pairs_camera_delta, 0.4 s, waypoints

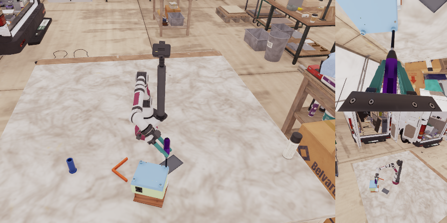R 1 210 1279, 65 73 21, 42 -57 71, 30. Camera 1292, 3 -78 -63

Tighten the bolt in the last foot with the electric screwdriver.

position x=+0 y=+4 z=+2 rotation rx=-0.4 ry=-0.3 rz=+0.2 grip=-30
